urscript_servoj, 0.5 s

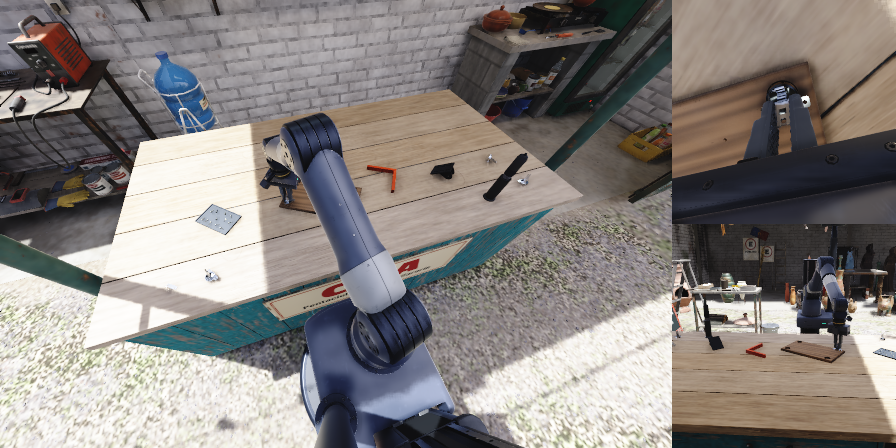R joints -12 61 57 1 63 43, 630 130 802, -3 2 -100, 52 86 0, 13. Torso joints 455. Base. Camera 10 132 1469, 54 -18 -82, -31 -95 0
servoj([-0.2162, 1.0711, 0.9914, 0.0240, 1.0944, 0.7472])
rq_move(224)
set_torso([0.455])
set_base([0.000, 0.000, 0.0000])

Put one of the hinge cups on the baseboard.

servoj([-0.2249, 1.0631, 1.0222, -0.0020, 1.0441, 0.7685])
rq_move(255)
